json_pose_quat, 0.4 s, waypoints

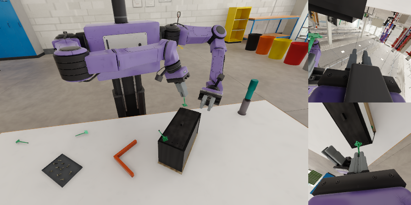R 336 202 1000, 23 33 -92, -85 -39 -36, 4. L 448 242 993, 67 -74 6, 74 66 -8, 20. Base. Camera 824 -102 1334, -79 25 -56, 33 94 -4
{"right": {"position": [0.336, 0.202, 1.000], "rotation": [0.205, -0.835, 0.510, -0.012], "gripper": 0.004}, "left": {"position": [0.448, 0.242, 0.993], "rotation": [0.653, 0.255, 0.637, -0.321], "gripper": 0.020}, "base": [0.000, 0.000, 0.000]}

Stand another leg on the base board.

{"right": {"position": [0.316, 0.207, 0.974], "rotation": [0.213, -0.854, 0.474, -0.014], "gripper": 0.000}}
